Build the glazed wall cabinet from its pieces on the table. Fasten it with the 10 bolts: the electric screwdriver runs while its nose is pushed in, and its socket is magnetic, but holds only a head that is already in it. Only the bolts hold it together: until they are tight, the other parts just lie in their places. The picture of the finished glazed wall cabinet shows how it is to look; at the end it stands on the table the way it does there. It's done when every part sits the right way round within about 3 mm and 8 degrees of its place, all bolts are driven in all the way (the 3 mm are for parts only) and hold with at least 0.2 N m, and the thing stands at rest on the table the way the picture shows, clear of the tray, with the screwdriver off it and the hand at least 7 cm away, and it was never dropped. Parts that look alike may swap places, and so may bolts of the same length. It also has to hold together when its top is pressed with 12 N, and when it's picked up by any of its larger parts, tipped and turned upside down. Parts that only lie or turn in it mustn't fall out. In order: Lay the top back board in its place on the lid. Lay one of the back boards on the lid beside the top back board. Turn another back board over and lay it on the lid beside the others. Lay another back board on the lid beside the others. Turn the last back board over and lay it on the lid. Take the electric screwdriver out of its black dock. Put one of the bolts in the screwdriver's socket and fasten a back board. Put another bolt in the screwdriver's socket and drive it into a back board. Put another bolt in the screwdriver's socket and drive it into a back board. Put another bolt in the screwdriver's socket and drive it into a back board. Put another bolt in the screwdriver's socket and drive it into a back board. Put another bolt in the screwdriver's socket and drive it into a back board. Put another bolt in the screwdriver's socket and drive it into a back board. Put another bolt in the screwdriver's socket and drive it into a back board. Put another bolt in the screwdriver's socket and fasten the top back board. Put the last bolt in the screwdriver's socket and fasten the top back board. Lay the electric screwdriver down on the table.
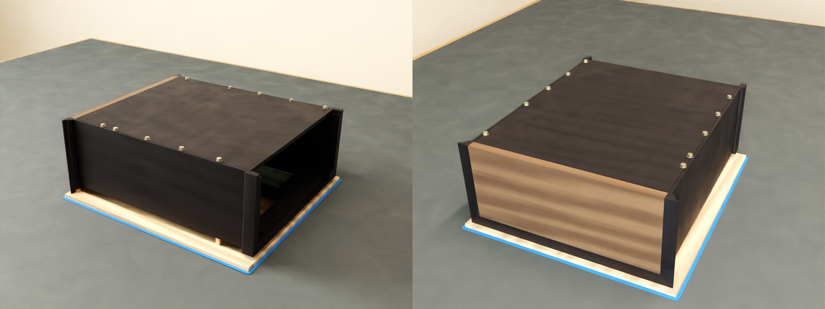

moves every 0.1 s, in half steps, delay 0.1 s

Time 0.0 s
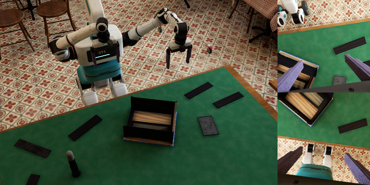C545 R450761569500600499407500463128e384728570 L559780588500600499593500537128e542733659

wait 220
R491498482
R480496459e484498499
R469500437e471496499
R459502421e466500495
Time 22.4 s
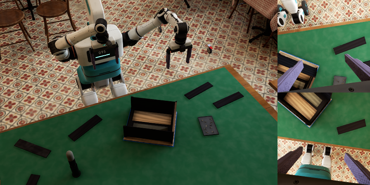C545 R448760564500600500407500462128e382728569 L559780588500600499593500537128e542734659

R454504412e470502494
R454502411e478500497
R462498424e487498500
R471498444
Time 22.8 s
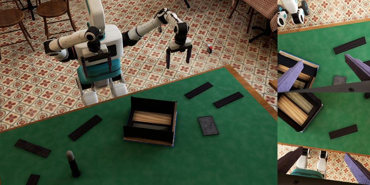C545 R438761546500600500407500462128e376728568 L559780588500600499593500537128e542733659

R483498469e497498503
R493500489
hold
hold
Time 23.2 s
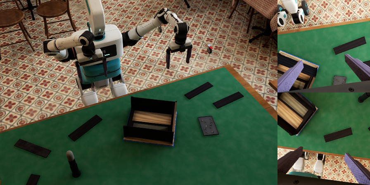C545 R434760538500600500407500462128e375728568 L559780588500600499593500537128e542733659

hold
R500498500 L500498500
R500490500e502490501 L500490500
R502476501e502476501 L500476500e500476500
R502464501e500462500 L500464500e500462500
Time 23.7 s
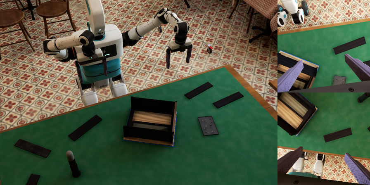C545 R434759538500600500407500463128e375727568 L559779588500600499593500537128e542733659

R500454500e498454499 L500456500e502454501
R500446500e498446499 L500446500e502446501
R500440500e499438497 L500440500e502438501
R500436500e496430494 L500436500e504430501
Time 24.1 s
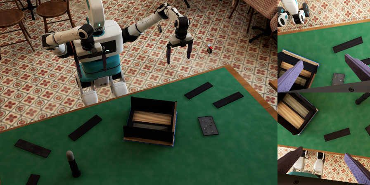C545 R434749538500600499407500463128e376717569 L559769588500600499593500537128e541723659

R501434498e492424491 L500434500e509426503
R501436498e490422486 L500436500e513424505
R500442500e486424480 L500442500e519426506
R503448499e484428473 L501450498e523430508
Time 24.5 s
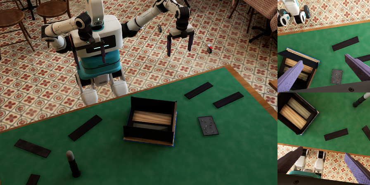C545 R434735538501600499407501463128e377705572 L559755589500600499593500537128e539710658

R503458499e484436471 L501460498e525436508
R503470499e483448469 L501472498e527448509
R503484499e484462471 L501486498e525464508
Re486476478 L501496498e521478507
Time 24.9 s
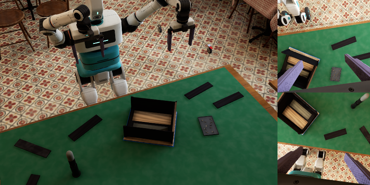C545 R434726538501600499407500463128e377695571 L559745589500600499593500537128e539701658

hold
hold
hold
hold
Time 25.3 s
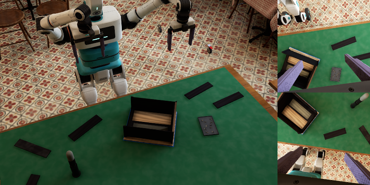C545 R434725538500600499407500463128e375692568 L559745588500600499593500537128e542698659

hold
B493500500
B484500500
B480500500
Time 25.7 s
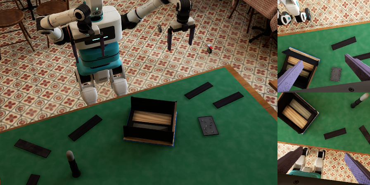C545 R434725538500600500407500463128e375692569 L559745589500600500593500537128e541698660

B486500500
R503500499 L502500501 B495500504
R511504493500498500500 L507504504502498501500 B501500513
R524502498500494500500 L514504522500494500500 B502500525
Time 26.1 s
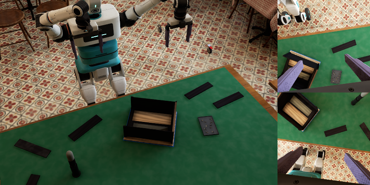C545 R432725545500600499407500462128e373692575 L557745596500600499593500538128e539698666

R535498508500492500500 L519500542500492500500 B501500536
R540498514500490500500 L519498551499492502500 B501500546
R539500511500490500500 L516500546500490500500 B501500555
R535502508500492500500e537498517 L513500542500490500500 B501500563
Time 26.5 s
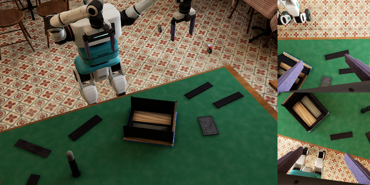C545 R451725548500600500415500448128e389693571 L566745618500600499585500552128e540700685

R530500510500494500500 L509498541500492500500 B500500569
R523496514498494499500 L507498536500494500500 B500500573
R516500510498494499500 L502500526502496501500 B501500575
R511500506 L499500516502498501500 B501500576
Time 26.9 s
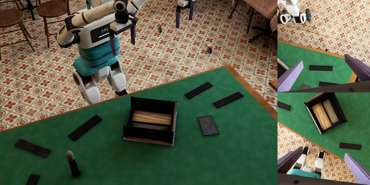C545 R481725560500600500432500427128e416693571 L574745659501600499568501573128e532703717

R506500502 B501500574
R500500500 L500498500 B501500571
R495500496 L501498492 B501500566
R491500489500504500500 L502500482500502500500 B501500559
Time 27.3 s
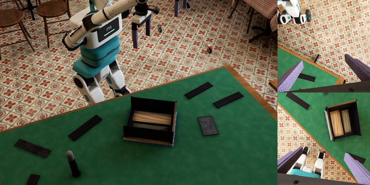C545 R505725578500600499451500413128e439693574 L570745696500600499549500587128e517703742

R487500483500506500500 L505500472500506500500 B501500551
R482500479500506500500 L509498467502508501500 B500500542
R479500474500508500500 L511498461502508501500 B500500531
R476500471501508498500 L515500456501508498500 B500500520
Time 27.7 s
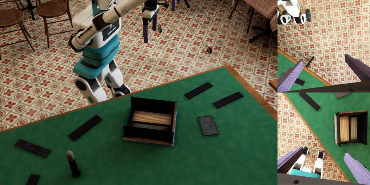C545 R515725589500600499463499407128e451693574 L565745715500600500537500593128e505701753

R476500466502510501500 L517500451501510498500 B501500508
R475498468502510501500 L517500451500510500500 B508500501
R479500474500508500500 L514500458500506500500 B522500499
R491502482 L511502474500504500500 B537500499
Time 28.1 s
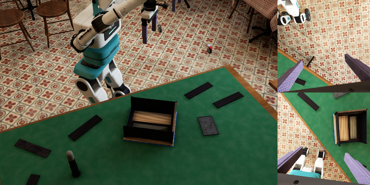C545 R513725585501600500460500408128e449692567 L567745709501600500541500591128e507699748

R501504490 L511504487 B548500499
B553500500
B552500500
B545500499
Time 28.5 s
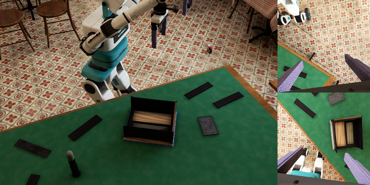C545 R530725574501600499458500409128e465692557 L587745697501600500542500591128e526698736

B534500499
B519500500
L495498503 B506500498
R492496499500502500500 L495498496498502499500 B501500491
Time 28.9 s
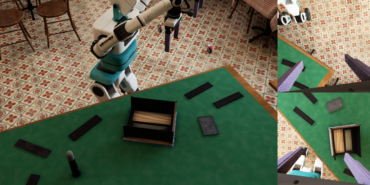C545 R544725567500600500458500409128e479692550 L602745689500600500542500591128e540698729

R485498489500506500500 L503498480498504499500 B503500480
R481502475500508500500 L512500460500508500500 B508500468
R477504467501508498500 L514502448502510501500 B512500457
R472502471500510500500 L509500448502510501500 B514499448
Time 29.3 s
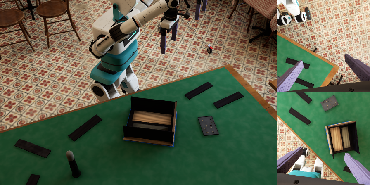C545 R538725560500600499449499414128e473692546 L606745676500600499551501586128e548697720

R470498477500508500500 L505500453500508500500 B515499440
R472498482500508500500 L502500458499506497500 B517499433
R477500486502506501500 L501500465499506497500 B518499429
R482500490502504501500 L501500473500506500500 B519499426
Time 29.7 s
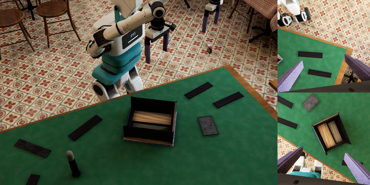C545 R519725538501600499430500429128e452693536 L614745634500600500570500571128e566697689

R485500493500504500500 L498500480500504500500 B519499424
R491500497 L496498486 B519499424
B519499427
R502498501 L501500504 B518499431
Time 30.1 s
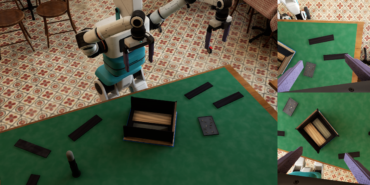C545 R496725520500600499414500450128e431693534 L612745587500600500586500550128e580697653

R509498503499498502500 L504500512 B516499436
R516500503500496500500 L508500520500496500500 B514499443
R520500503500494500500 L512500527500494500500 B512499451
R527500503500494500500 L517500531498494499500 B509499461
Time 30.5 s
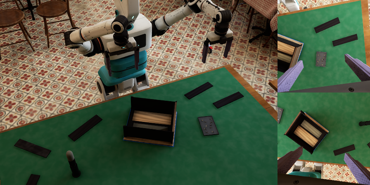C545 R477725510500600499406500467128e417693537 L605745555500600500594500533128e585697625

R533500503500494500500 L521500537498492499500 B507500472
R539498505500490500500 L523500544500490500500 B504500483
R541498503499490502500 L527500545499490502500
R537500502499492502500 L526500543499492502500
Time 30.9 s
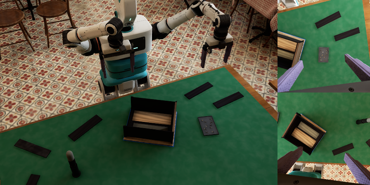C545 R474725507500600500405500470128e416693539 L603745547501600499595500530128e589697619

R528500503498494499500 L518498534500494500500
R516500501498496499500 L509500518
L502500507502498501500
hold
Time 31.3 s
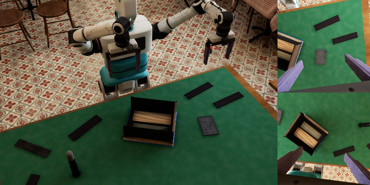C545 R480725507500600499406499465128e422693539 L607745555500600499594500534128e591698626

R502500501
R502500501
hold
hold
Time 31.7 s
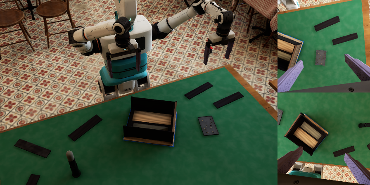C545 R481725507500600499406499465128e422693539 L607745555500600499594500535128e591698626

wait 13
R497506501500502500500
R488520504501506498500e472496503
R475538506503512497495
R463556511506518496500e430510493
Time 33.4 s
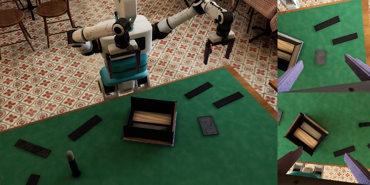C545 R480727508500600499406500467128e420693539 L607745555500600499594500535128e591698625

R454570510506520496492
R448576510506522496500
R446578509508524496496
R445580507510526497500e422538499
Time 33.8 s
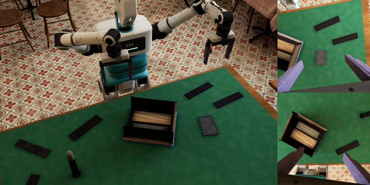C545 R470742510504600502402504482120e402697537 L607745555500600499594501535128e591698625

R445582507510526497497
R446584509508524496500
R448586510508524496496e432546508
R446586509510524497500
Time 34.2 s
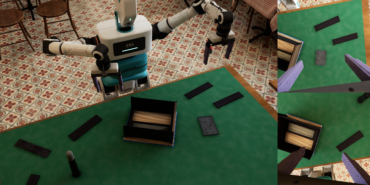C545 R458760512508599507400507502113e386707537 L607745555500600499594501535128e591698625

R446584509510524497496
R444580509509524499500
R442578508509524499497e445548524
R444582509509524499500
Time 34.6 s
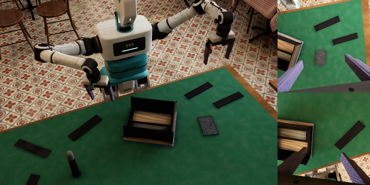C545 R446779514512599512403509521105e371719540 L607745555500600499594501535128e591698625

R448582510509524499496
R449584512509524499500
R449584512509524499497
R448584510511524499500e464562530
